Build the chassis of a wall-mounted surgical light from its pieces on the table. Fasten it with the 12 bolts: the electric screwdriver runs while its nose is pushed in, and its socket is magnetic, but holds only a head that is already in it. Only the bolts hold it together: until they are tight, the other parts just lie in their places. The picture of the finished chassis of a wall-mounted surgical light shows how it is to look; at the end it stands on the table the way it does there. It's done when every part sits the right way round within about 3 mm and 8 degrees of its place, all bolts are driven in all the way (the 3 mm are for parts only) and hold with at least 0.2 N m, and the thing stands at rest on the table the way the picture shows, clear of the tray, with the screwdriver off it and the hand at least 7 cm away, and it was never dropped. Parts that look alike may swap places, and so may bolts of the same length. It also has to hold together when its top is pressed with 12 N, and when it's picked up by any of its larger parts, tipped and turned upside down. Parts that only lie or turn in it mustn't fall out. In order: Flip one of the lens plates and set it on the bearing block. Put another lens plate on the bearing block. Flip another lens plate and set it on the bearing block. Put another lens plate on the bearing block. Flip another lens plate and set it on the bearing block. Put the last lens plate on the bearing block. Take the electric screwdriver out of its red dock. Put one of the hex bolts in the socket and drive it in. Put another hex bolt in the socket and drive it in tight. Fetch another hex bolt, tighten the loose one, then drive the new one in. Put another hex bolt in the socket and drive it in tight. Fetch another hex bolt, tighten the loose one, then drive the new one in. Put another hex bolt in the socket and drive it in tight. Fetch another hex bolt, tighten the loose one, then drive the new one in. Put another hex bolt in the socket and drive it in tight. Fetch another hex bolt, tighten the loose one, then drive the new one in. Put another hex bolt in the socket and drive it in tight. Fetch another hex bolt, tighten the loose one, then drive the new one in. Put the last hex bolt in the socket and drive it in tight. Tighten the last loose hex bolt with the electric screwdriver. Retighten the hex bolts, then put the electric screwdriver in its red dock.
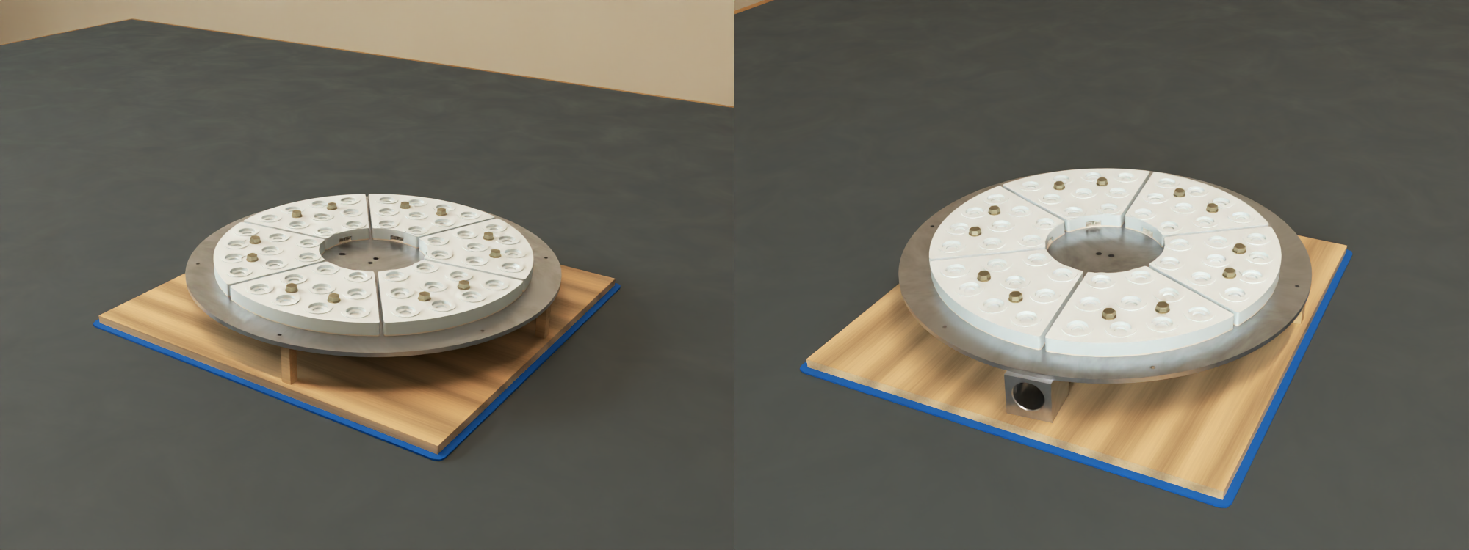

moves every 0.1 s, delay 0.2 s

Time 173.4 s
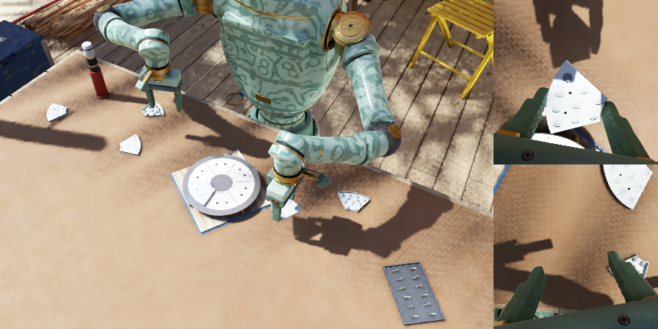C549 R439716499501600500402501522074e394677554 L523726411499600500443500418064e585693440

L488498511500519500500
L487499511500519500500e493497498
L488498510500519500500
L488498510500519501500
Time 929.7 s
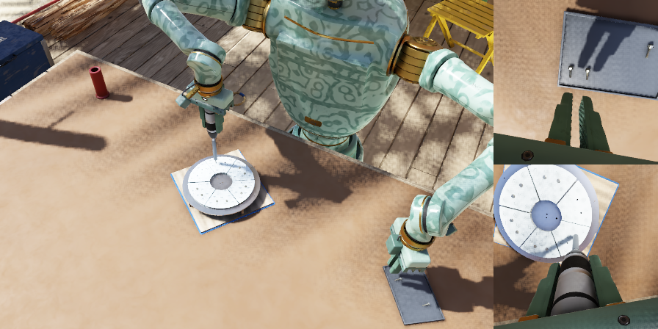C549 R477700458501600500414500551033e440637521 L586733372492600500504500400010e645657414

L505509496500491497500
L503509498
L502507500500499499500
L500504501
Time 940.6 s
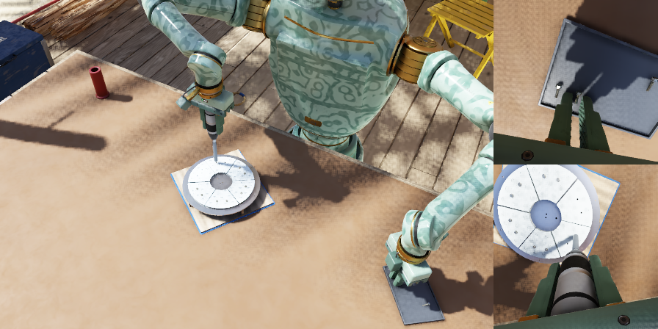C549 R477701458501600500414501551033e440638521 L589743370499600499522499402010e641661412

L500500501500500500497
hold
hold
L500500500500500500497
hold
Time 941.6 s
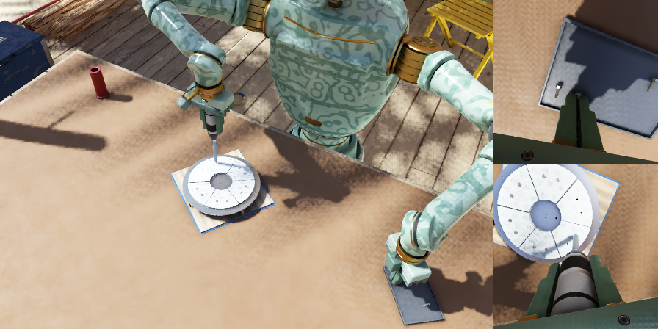C549 R477701458501600500414501551033e440638521 L589743370499600499522499402001e641661412

hold
hold
L500500501500500500509
hold
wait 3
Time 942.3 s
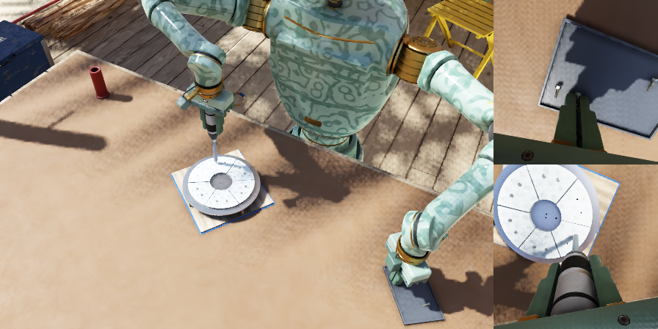C549 R477701458501600500414501551033e440638521 L589743370499600499522499402002e641661412

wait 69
R501502500
R501504500
hold
hold
hold
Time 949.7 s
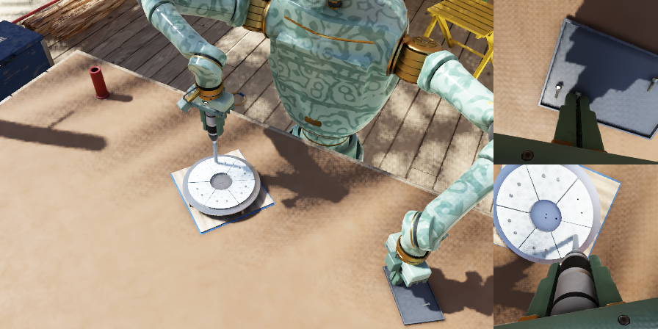C549 R477702458501600500414500551033e440638520 L589743370499600499522499402002e641661412

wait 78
L500499500
R500502500 L500496500
R500504501 L500491500
R500506501 L499486501500502501500
R500506501 L497484503500506502500
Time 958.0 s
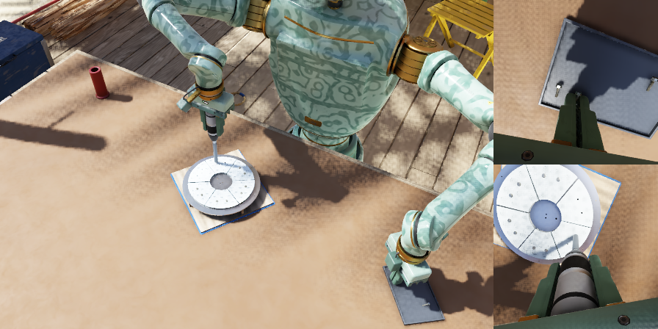C549 R477703458501600500414500551033e440638520 L589743370499600499522499402002e641661412

R500505500 L495487505500510504500
L493490507500513505500
L491493509500516506500
L490495509500517507500
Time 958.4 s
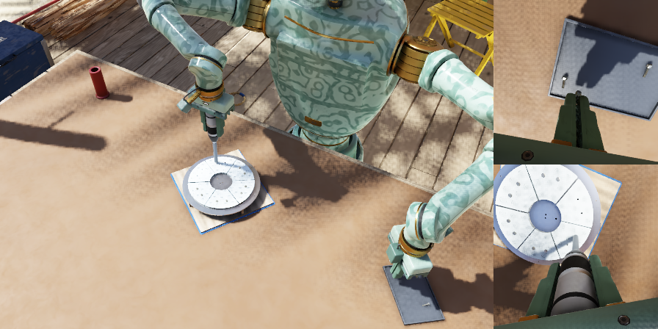C549 R477703458500600500414500551033e439639520 L588737371495600499512500401002e643659413

R500505501 L489497510501518508500e506499503
L490498510501518508500
L490497510500518508500
L490496510500518508500
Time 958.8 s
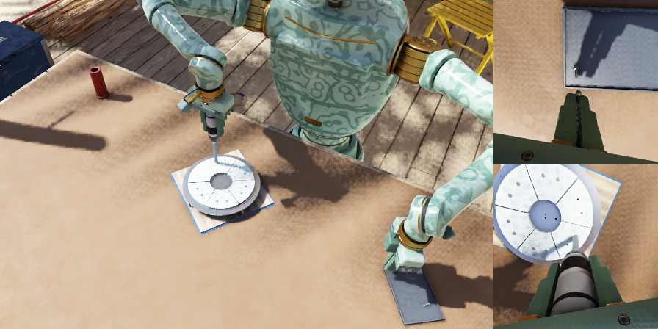C549 R477703458500600500414500551033e439639520 L584735375485599503487501401002e646659414

L490496510500518508500
L490497510500518507500
R500505500 L490497510499518508500
L490496510498518508500
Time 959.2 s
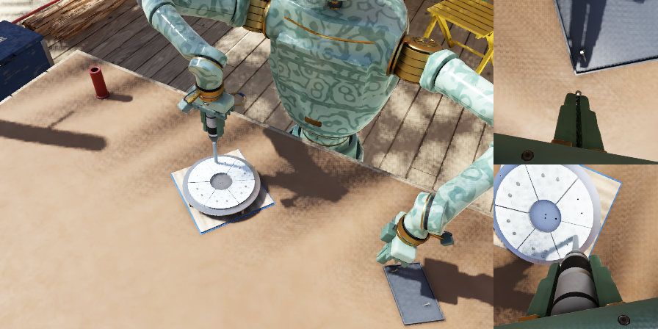C549 R477703458500600500414500551033e439639520 L580734379475597508461498408002e648660415

L490496510497517509500
L489496510496516509500
L490497510495516510500
R500505501 L490497510495517510500
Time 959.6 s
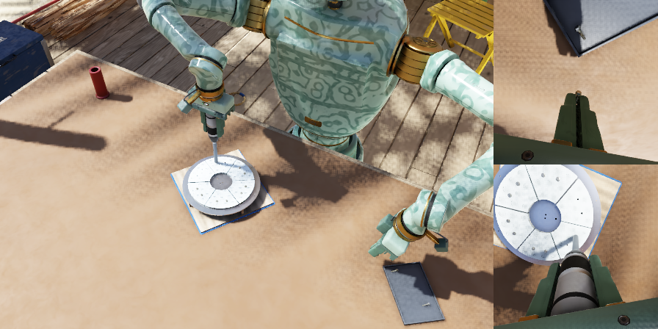C549 R477704458500600500414500551033e439639520 L576733383467593512440489421002e650661416

L490496509496517510500
L490496510496516509500
L491496510495516509500
L491496510495516510500
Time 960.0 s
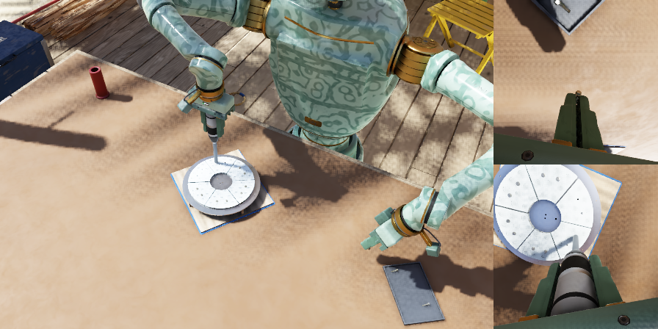C549 R477704458500600500414500551033e439639520 L571732387457589516425475439002e652663417

L490496510495516510500
R500505501 L490496511495516510500e501500501
L490496510494516510500
L490496509493515510500
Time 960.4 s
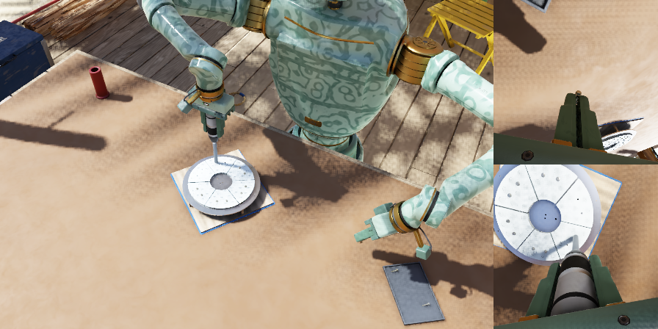C549 R477704458500600500414500551033e439639520 L567730391449584520418460460002e653665418

R500505500 L490497509492514511500
L491496509491513511500
L491496510491513511500
L490495510491513512500
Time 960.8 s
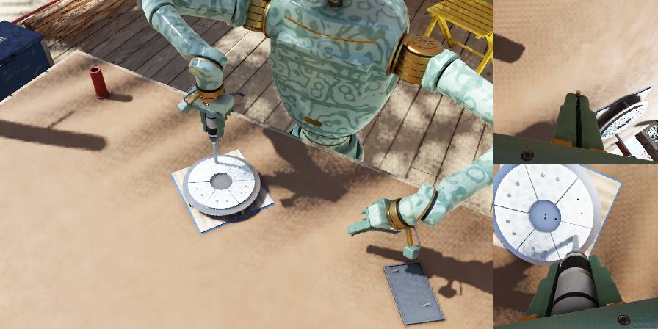C549 R477704458500600500414500551033e439639520 L563729395441577524419444483002e654666419

L490496510491513512500
L491496510491513511500
R500500501 L491496510491514511500
R500497501 L491496510491514511500
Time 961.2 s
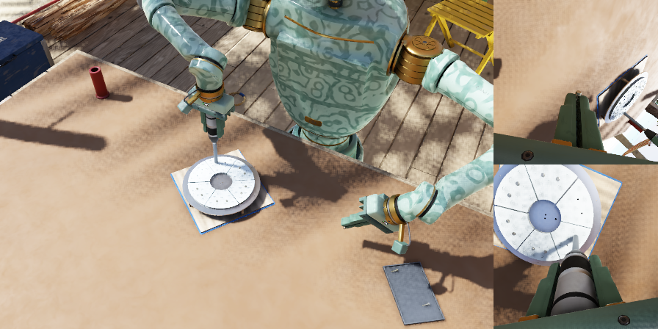C549 R477704458500600500414500551033e439639520 L559727398435571526427432503002e656668420

L490495510491513511500
L490495510490511512500
L491496510489511512500
L492496510488510512500
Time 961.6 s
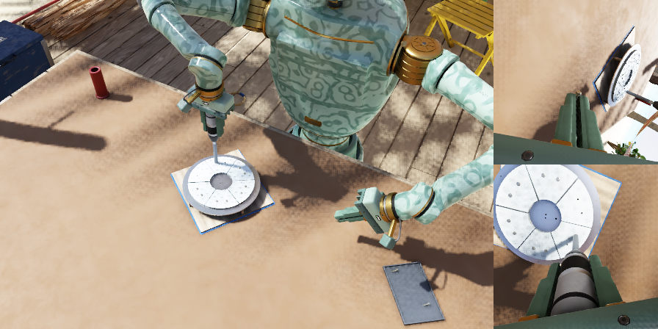C549 R477703458500600500414500551033e439639520 L555725403429563531444422529002e656670420

L491495510488509512500
L491495510488509513500
L491495509488509513500
L491496510488509513500
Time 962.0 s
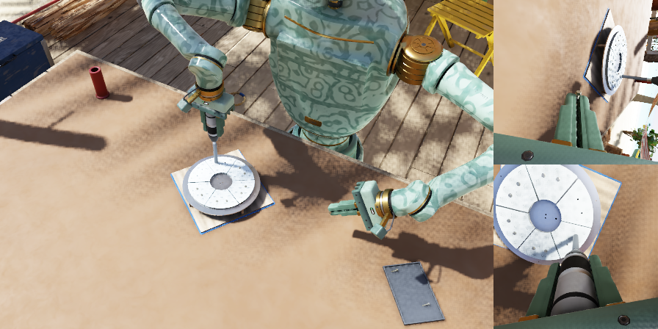C549 R477703458500600500414500551033e439639520 L551723407422555532464421549002e657672421

L491495510488509512500
L491495510488509512500
L492496510488509512500
L492496511488509513500
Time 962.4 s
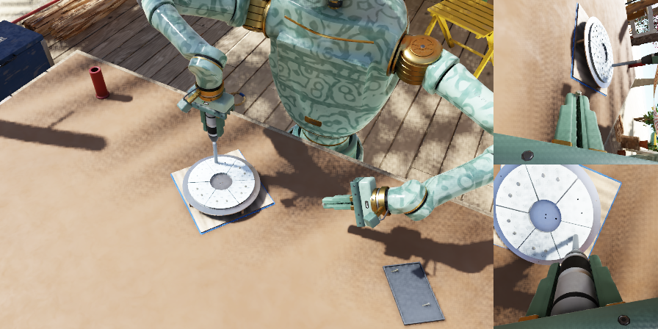C549 R477703458500600500414501551033e439639520 L547721411418546534486426566002e657675421

L491495510487508513500
L491495510487506513500
L491495509487505513500
L491495509486505513500
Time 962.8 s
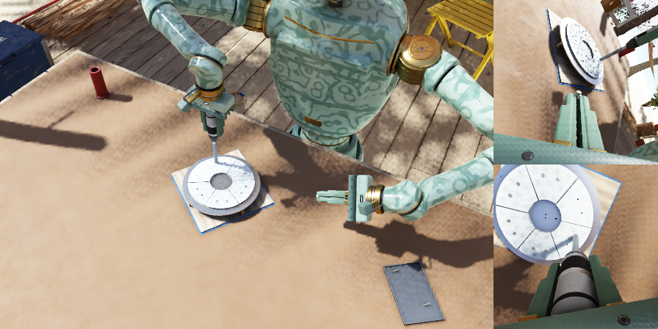C549 R477703458500600500414500551033e439639520 L543719415414536536508439579002e656679422

L491495509486504513500e498508501
L491495510486504513500
L492496511486504513500
L492496511486504514500
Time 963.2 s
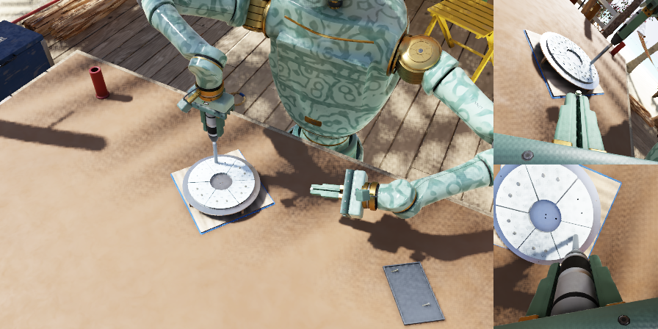C549 R477703458500600500414501551033e439638520 L540717419410526536523458588002e656683422

L492495510486504514500
L492495509486504513500
L493496509487503511500
L494496508490503510500
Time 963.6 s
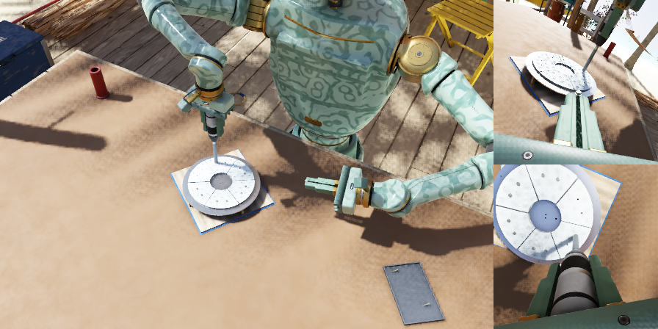C549 R477703458500600500414500551033e439638520 L536715424409516537535483592002e655689424

L496497506493502507500
L498498503496501504500
L499499502498501502500
hold
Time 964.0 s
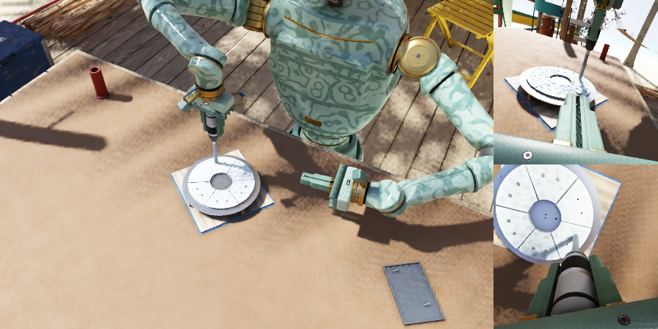C549 R477703458500600500414501551033e439638520 L534713427408509539539500592002e653694425

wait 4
R500500500
R500498500
R500494500
R500489501
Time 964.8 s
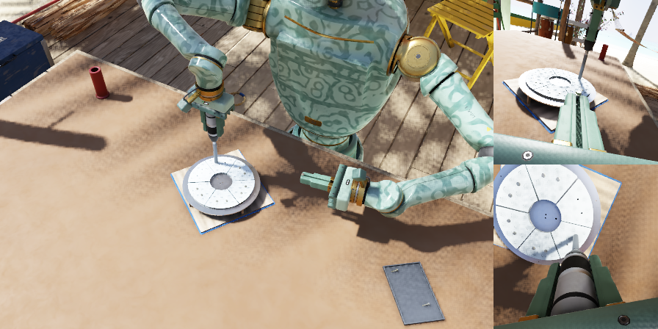C549 R477703458500600500414501551033e439638520 L534713427408508539540501592002e653694425

R501483501
R501482500
R503480498
R508476496
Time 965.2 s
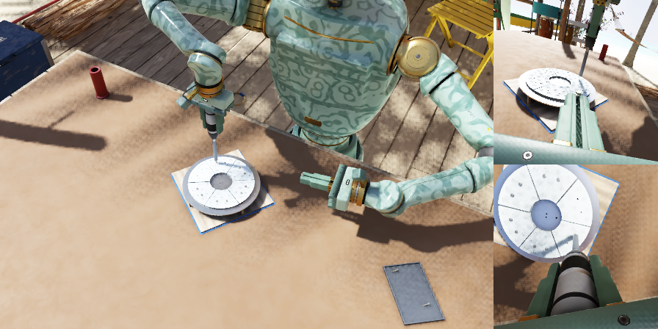C549 R477700458501600500414501551033e440637521 L534713427408508539540501592002e653694425

R516473491
R524472486
R532474481
R539478478
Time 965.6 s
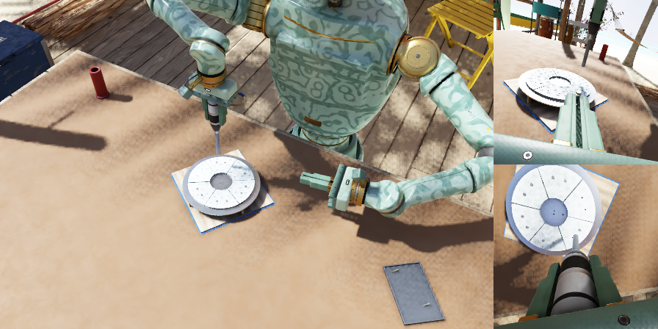C549 R481690456501600500414501551033e443631519 L534713427408508539540501592002e653694425

R543483475
R544486474
R544489473
R543490474
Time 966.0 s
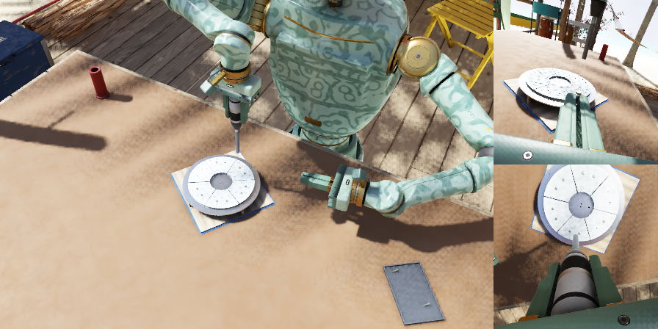C549 R496681447500600500414500551033e455623507 L534713427408508539540501592002e653694425

R541492475 L498499501
R536495478 L495500503
R530498482 L490501505
R524500485 L485501507
